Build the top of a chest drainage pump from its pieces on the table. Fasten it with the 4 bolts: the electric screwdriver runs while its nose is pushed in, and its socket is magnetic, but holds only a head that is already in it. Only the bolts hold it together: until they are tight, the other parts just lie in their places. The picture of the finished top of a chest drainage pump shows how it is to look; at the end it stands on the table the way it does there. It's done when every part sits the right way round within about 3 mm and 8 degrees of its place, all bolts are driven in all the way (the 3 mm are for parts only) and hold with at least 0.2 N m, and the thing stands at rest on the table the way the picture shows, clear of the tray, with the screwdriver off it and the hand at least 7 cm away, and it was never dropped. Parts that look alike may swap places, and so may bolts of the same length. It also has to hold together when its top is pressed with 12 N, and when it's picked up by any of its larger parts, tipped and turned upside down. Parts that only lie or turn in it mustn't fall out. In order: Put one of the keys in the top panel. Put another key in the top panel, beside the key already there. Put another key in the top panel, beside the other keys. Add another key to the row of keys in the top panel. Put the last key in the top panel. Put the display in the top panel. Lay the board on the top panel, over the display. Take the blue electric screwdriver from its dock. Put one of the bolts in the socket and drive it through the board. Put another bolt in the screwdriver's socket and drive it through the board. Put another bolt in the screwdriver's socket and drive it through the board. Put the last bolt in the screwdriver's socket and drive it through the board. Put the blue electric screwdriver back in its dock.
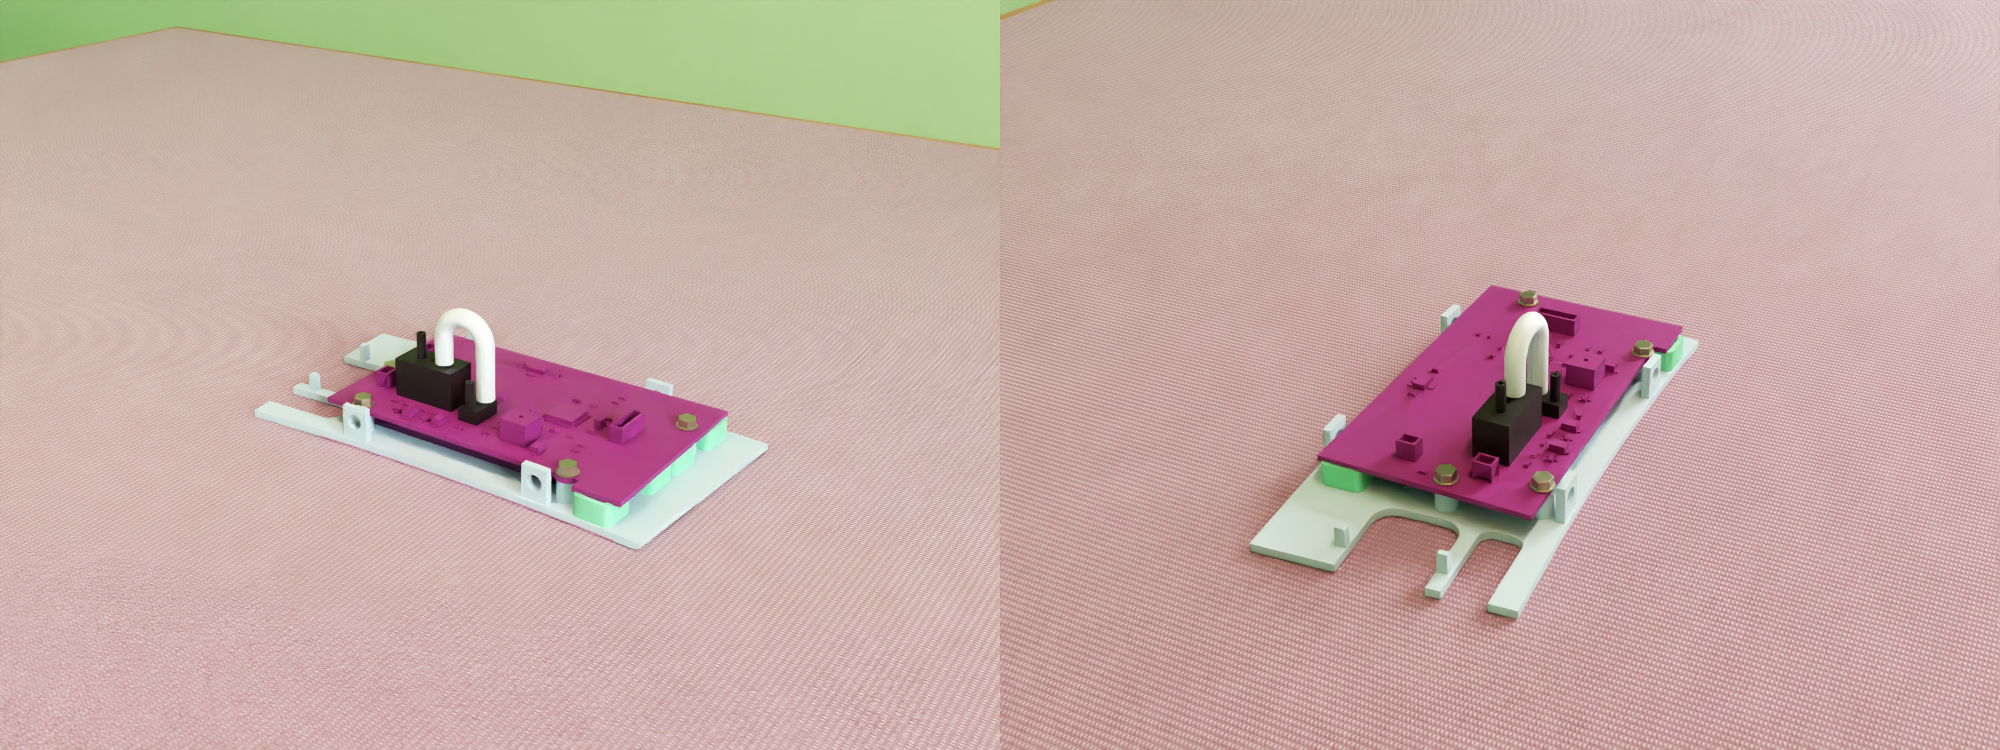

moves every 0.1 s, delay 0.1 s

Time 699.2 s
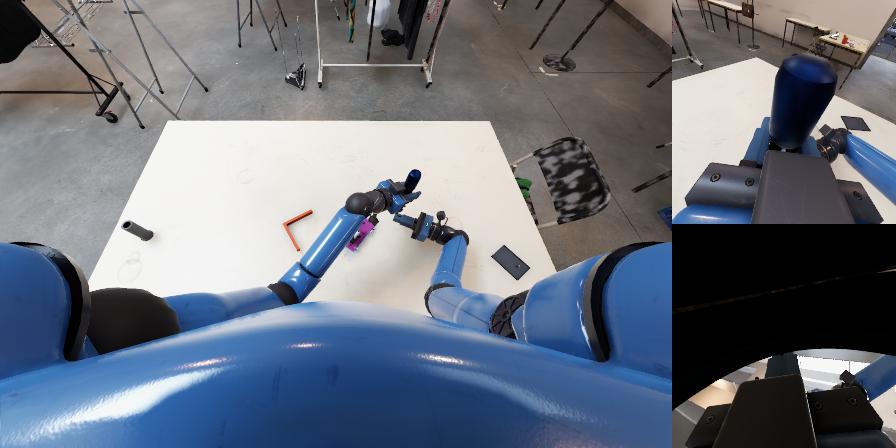C563 R557689352411512543457500410003e569649266 L564651356581533548551500414035e466648268 E500563

R502499498492500482500 L499498499
R502499499495500489500
hold
hold
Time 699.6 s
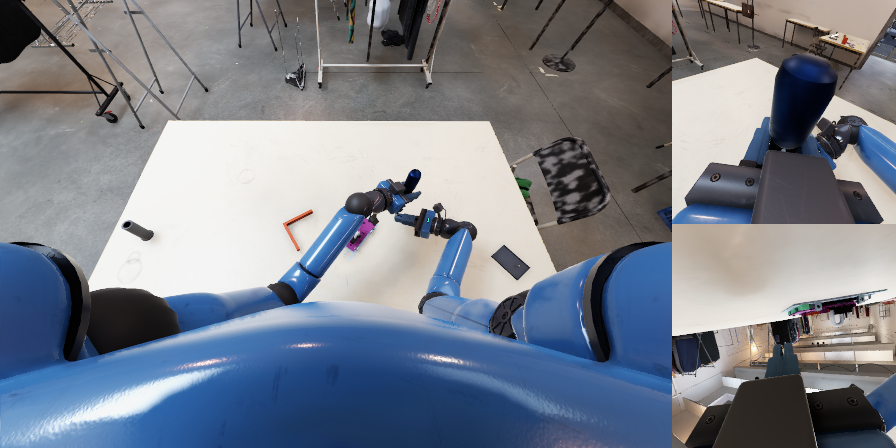C563 R558689352414531541457500410003e566650263 L564651356581533548551500414035e466648268 E500563

hold
hold
hold
hold
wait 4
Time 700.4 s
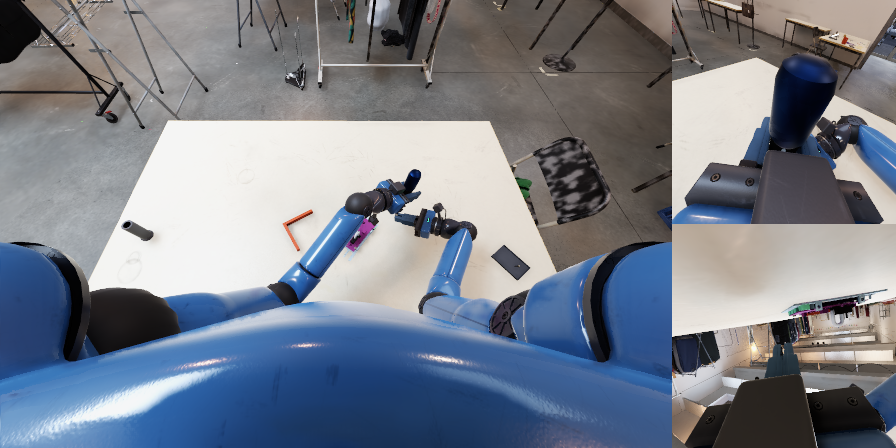C563 R558689352414530541457500410003e566650263 L564651356581533548551500414035e466648268 E500563

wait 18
L501500500
L503502500
L503504500
L502504501
L500503501
